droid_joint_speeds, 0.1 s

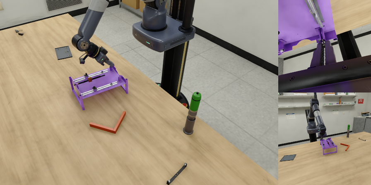R joints -6 64 75 9 79 9, 426 73 122, -63 8 -77, -13 -99 0, 6. Torso joints 590. Base. Camera 935 977 842, -46 -58 -67, -79 61 1

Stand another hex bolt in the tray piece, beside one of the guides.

[0.00, 0.00, 0.00, 0.00, -0.01, 0.00, 0.81, 0.000, 0.000, 0.000, 0.00]
